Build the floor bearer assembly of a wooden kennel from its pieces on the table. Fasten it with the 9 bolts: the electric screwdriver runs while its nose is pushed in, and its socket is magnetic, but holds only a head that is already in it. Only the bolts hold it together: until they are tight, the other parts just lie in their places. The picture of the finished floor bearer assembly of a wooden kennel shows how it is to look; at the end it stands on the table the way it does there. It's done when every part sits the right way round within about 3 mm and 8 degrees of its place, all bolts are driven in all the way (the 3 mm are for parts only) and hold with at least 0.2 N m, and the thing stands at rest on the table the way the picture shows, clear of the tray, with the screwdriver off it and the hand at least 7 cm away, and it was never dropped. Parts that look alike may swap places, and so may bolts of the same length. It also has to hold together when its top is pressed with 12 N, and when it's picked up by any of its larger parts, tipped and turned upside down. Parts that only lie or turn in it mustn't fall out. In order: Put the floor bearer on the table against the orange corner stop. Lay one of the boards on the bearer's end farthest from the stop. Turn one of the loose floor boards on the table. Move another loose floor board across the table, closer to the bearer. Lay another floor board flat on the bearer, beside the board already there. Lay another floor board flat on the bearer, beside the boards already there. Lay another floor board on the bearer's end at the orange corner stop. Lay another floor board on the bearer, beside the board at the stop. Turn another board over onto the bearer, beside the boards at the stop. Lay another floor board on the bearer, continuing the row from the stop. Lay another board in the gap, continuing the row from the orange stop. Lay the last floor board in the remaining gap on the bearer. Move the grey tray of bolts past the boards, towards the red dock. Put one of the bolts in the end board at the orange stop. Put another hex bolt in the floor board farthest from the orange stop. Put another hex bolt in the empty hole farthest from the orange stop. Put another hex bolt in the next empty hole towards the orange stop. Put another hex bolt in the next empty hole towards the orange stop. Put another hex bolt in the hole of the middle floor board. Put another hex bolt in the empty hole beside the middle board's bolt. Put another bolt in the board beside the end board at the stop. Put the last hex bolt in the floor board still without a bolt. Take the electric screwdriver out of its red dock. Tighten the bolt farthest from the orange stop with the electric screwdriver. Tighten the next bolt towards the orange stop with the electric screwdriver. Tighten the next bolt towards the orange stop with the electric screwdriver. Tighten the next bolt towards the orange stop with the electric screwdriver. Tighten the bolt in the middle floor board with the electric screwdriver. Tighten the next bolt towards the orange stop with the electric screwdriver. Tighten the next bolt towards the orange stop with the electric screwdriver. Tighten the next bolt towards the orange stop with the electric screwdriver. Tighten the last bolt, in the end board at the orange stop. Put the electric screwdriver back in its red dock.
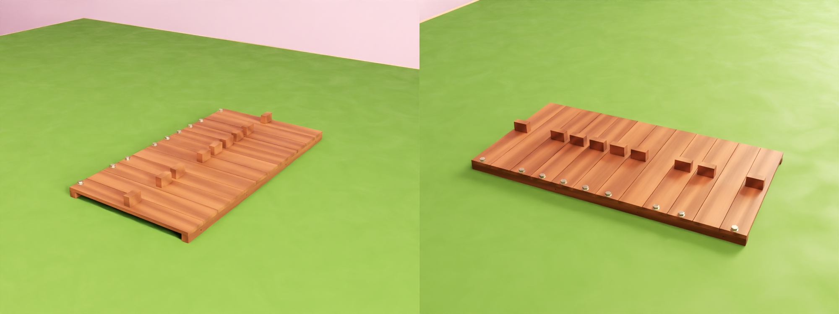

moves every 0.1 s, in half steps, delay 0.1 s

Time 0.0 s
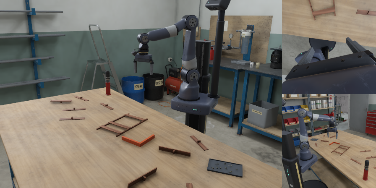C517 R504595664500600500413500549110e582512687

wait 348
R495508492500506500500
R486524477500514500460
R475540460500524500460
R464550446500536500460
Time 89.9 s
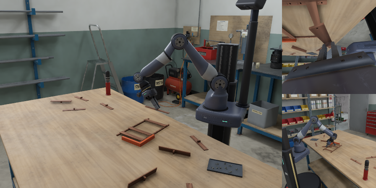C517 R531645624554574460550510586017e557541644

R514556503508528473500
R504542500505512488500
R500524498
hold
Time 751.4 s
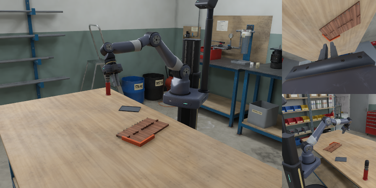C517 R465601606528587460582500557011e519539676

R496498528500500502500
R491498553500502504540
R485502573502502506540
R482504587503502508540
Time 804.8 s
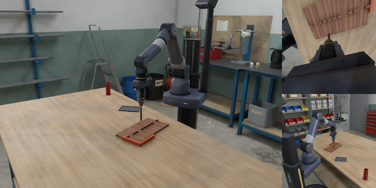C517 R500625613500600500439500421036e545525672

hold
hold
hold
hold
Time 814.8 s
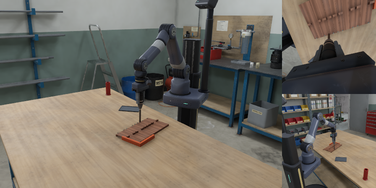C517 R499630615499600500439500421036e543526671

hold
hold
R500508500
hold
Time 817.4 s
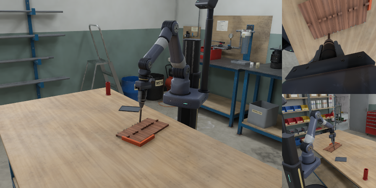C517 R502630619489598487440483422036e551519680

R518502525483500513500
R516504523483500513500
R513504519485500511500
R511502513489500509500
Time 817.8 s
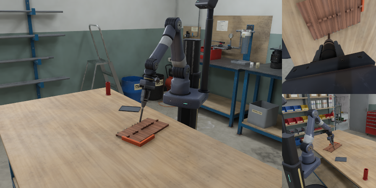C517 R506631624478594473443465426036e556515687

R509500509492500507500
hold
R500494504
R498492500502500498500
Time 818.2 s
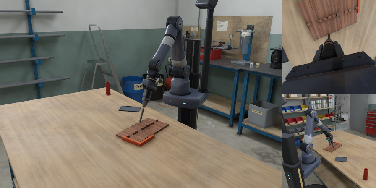C517 R507631626475591469444460427036e557515688

R496488494506500496500
R487482479513500489500
R478478465519500485500
R473480460523500482500
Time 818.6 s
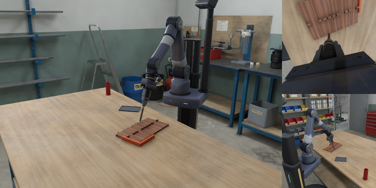C517 R505628622480595476442469425036e554516685

R475486460521500483500
R477492459519500483500
R480492463517500487500
R482492469513500489500
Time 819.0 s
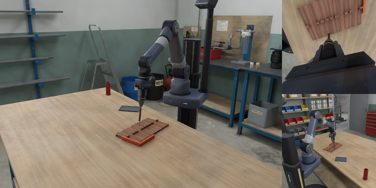C517 R500626613493599492439489421036e546523674

R486492475511500491500
R489496483508500493500
R493498488504500496500
hold
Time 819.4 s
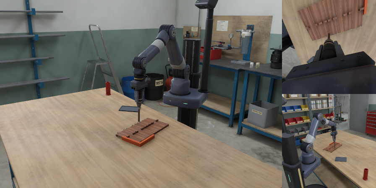C517 R497626608500600500439499421036e542528668

hold
R500496502
hold
hold
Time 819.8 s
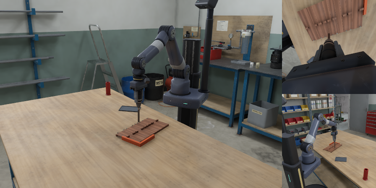C517 R496626607500600500439500421036e542529668

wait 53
R498496504
R495498508
R495500510
R495500510502500502500
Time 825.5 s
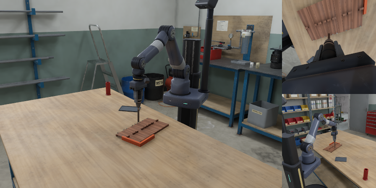C517 R496626608500600500439500421036e542528668

R497500508
R499502508
R498500506
R498498502
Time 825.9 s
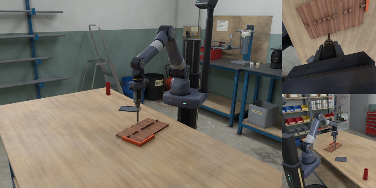C517 R495627610499600501439500421036e542528668

R500500502
R502500502
R502498502
R502498502
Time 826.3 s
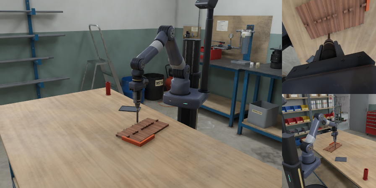C517 R495627610499600501439500421036e541529668

R500498502
R500498502
R500500502
R500500502
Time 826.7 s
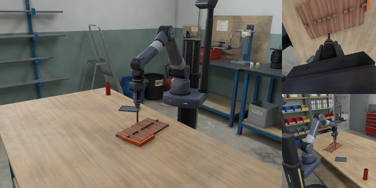C517 R495628610499600501439500421036e541529668

R500500502
R500500502
R500500502
R500502502
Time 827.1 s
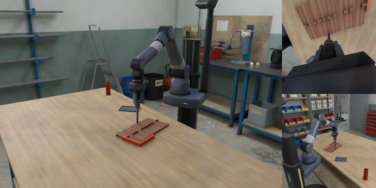C517 R495628610499600501439500421036e541529668

R502504502
R502506502
R502506502
R500508502
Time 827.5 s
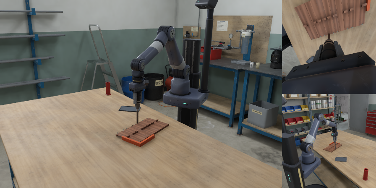C517 R495629610499600501439500421036e541529668

hold
R500508502
hold
R498506502
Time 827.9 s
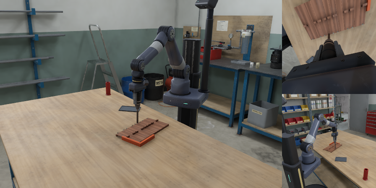C517 R495629610499600501439500421036e541529668

R498506502
hold
hold
R500508502
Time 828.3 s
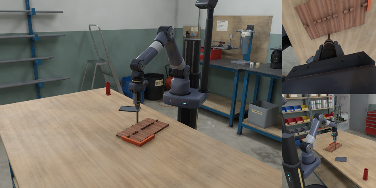C517 R495629610500600501439500421036e541529668

hold
R500508502
R502508502
hold
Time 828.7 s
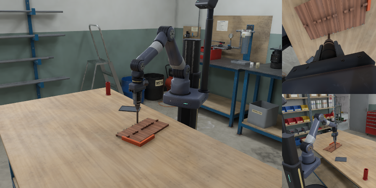C517 R495629610499600500439500421036e541529667

hold
R498506502
R498508502
hold
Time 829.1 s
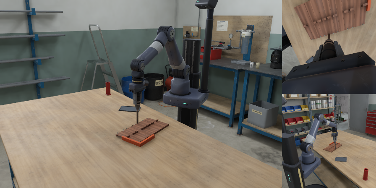C517 R495630610500600500439500421036e541530667

R500510502
hold
hold
hold
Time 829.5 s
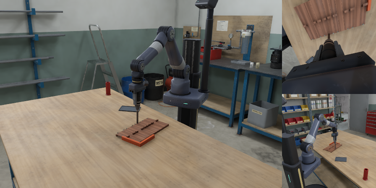C517 R495630610500600500439500421036e541530667

hold
R502508502
hold
R500508500
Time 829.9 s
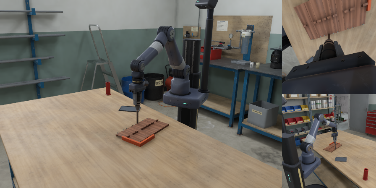C517 R495630610499600500439500421036e541530667

hold
hold
hold
R500508502
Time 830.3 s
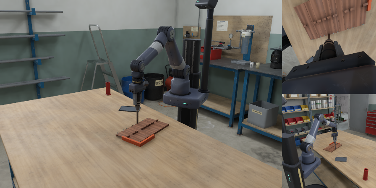C517 R495630610499600501439500421036e541530667

hold
hold
hold
hold
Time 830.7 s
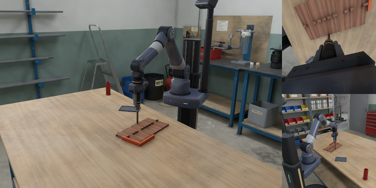C517 R495630610499600501439500421036e541530667

hold
hold
hold
hold
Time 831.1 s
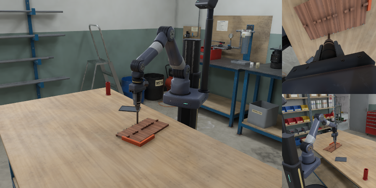C517 R495630610500600501440500420036e540530667

R500506504
hold
hold
hold
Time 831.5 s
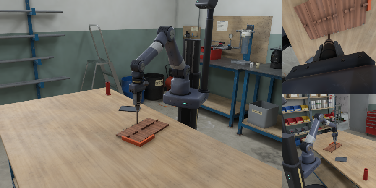C517 R495630610499600500439500421036e541530667

hold
hold
hold
R500506502
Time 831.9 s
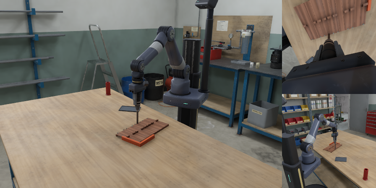C517 R495630610499600500439500421036e541530667

R500502502
R502498502
R502496506496500502500
R507496512492500507500
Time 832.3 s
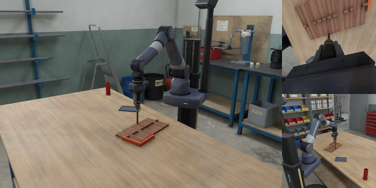C517 R495629610499600499439499421036e541529668

R511496517489500509500
R513498521485500513500
R516500523483500515500
R516502525483500515500
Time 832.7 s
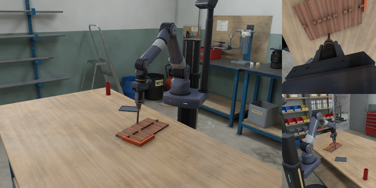C517 R498630614490599487440484422036e547522675

R518502525481500515500
R518504523481500515500
R517504521485500513500
R515502517489500509500
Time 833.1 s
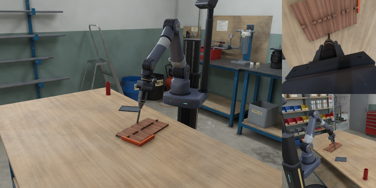C517 R502631619478594474443466425036e552518683

R511500513490500507500
R507500510492500505500
R502496504
R500494502
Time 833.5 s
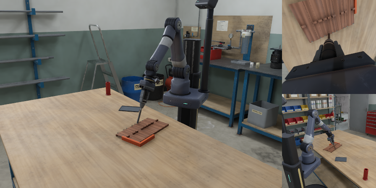C517 R503631621475592469444460427036e554516685

R498488498502500498500
R491484491508500493500
R480482475515500489500
R474482464521500483500
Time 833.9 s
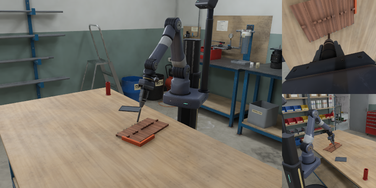C517 R501629618479594474442467425036e552518683

R473484460523500482500
R475488460521500483500
R477490461519500485500
R480490465517500487500
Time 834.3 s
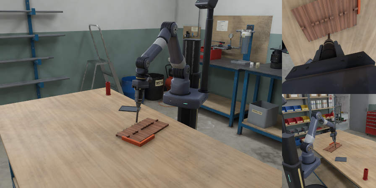C517 R495626609493599491439488421036e544525672

R486492471513500489500
R490494477509500491500
R493496484506500496500
R495498492504500498500
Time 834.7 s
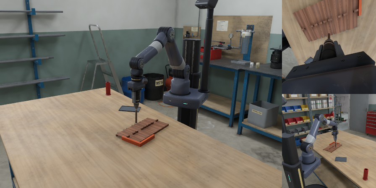C517 R493625603499600499439499421036e540532665

R498498498
hold
hold
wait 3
R500496502
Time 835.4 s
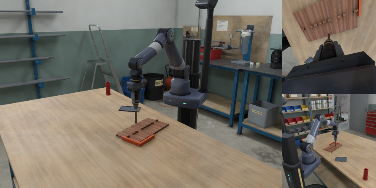C517 R492626603500600500439500421036e539532664

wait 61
R498496504
R495498508
R495500512
R495502512
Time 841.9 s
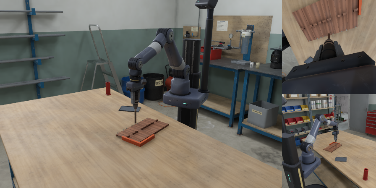C517 R491626604500600500439500421036e539532665

R497502510
R499502508
hold
R500498502500500502500
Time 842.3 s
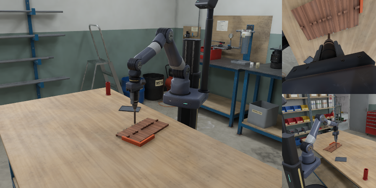C517 R491627605500600500439500421036e539532665

R500498502
R500498502
R500498502
R500500502
hold
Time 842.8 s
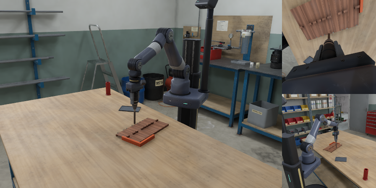C517 R491627605499600500439500421036e539532665

R500498504
R500498502
hold
hold
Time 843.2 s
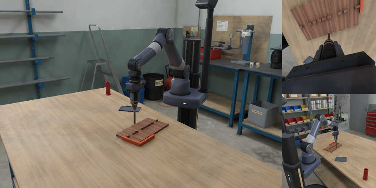C517 R491628605499600500439499421036e538532665

hold
R502498500
R502500500
hold
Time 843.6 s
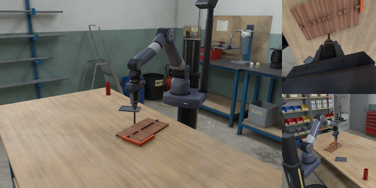C517 R491628605499600500439500421036e539532665

R500502502
R500504502
R500506502
R500508502
R500508502
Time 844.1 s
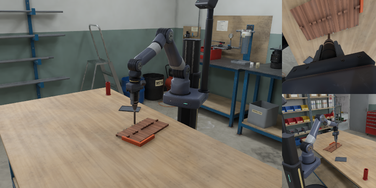C517 R491628605499600500439500421036e538533665

R500510502
R502512502
hold
hold
